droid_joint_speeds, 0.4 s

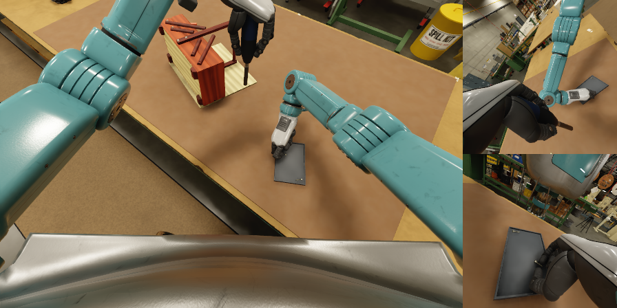R joints 60 3 -50 25 66 -103 -120, 446 -167 758, -16 -20 -97, -77 63 0, 3, tips 18 35 105, 18 61 107, 6 44 73. L joints 74 0 -38 67 67 -90 -44, 552 -37 1060, 10 -4 -99, 2 100 -4, 24, tips 19 -17 125, 25 -57 126, 5 -55 125. Torso joints 318. Base. Camera 128 1 1354, 46 1 -89, 2 -100 0

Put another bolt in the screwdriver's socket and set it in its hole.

[0.00, 0.00, 0.00, 0.00, 0.00, 0.00, 0.00, 1.00, 0.000, -0.002, 0.000, 0.001, -0.001, 0.000, 0.000, 0.000, -0.006, 0.00, 0.00, 0.00, 0.00, 0.00, 0.00, 0.00, 0.90, 0.000, 0.000, 0.000, 0.000, 0.000, 0.000, 0.000, 0.000, 0.000, 0.000, 0.000, 0.000, 0.000]
